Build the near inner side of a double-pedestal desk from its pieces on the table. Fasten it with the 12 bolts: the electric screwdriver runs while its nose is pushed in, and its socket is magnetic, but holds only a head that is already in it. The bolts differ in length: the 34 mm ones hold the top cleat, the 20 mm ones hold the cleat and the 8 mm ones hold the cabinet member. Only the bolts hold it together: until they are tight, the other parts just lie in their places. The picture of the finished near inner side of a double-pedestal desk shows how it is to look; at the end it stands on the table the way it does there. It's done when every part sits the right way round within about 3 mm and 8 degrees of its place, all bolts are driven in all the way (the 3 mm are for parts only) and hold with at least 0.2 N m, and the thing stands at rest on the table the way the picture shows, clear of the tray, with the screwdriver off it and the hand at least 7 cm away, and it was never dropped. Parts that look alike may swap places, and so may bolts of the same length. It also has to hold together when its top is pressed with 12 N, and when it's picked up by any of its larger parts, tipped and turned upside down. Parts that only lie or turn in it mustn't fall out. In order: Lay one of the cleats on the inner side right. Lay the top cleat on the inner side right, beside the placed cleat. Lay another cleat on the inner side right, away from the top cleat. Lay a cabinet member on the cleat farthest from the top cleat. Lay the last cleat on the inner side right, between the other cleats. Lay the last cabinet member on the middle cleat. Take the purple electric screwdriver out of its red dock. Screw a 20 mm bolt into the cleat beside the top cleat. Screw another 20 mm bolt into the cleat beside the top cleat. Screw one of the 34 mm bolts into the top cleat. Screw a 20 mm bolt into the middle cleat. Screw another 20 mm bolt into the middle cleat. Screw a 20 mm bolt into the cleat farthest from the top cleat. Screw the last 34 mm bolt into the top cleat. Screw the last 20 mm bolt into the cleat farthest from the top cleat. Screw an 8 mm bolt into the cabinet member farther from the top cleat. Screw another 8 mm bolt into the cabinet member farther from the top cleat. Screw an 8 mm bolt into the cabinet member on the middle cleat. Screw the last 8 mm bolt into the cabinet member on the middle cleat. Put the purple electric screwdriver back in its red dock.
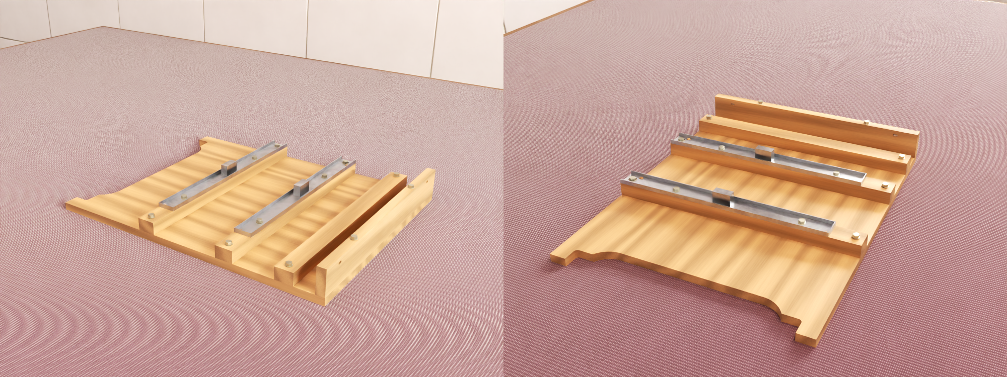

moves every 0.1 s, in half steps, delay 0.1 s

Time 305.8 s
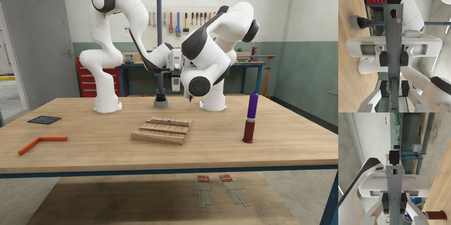C520 R513533471504501400499600501018e427449543 L525533473496498600501400498020e583481500

hold
hold
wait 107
R500500500498500501522
hold
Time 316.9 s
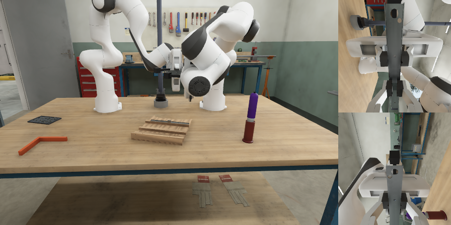C520 R513533471504501400499600501018e427449543 L525533473496499600501400499007e583481500

hold
hold
hold
hold
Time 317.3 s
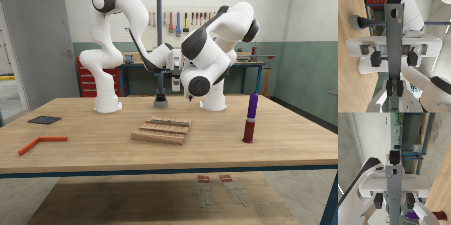C520 R513533471504501400499600500040e427449542 L525533473496498600501400498007e583481500

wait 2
R499500503
R498500511
R500498523
R500498536
R499498540 L498500501499500498500
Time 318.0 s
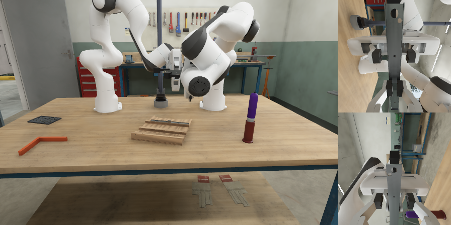C520 R513533474504500400499600500040e427449545 L525533473496498600501400498007e583481500

R499500540
R500500530 L498504501496500495500
R499500517 L497508499494500489500
R494498502503502501500 L493512498492498482500
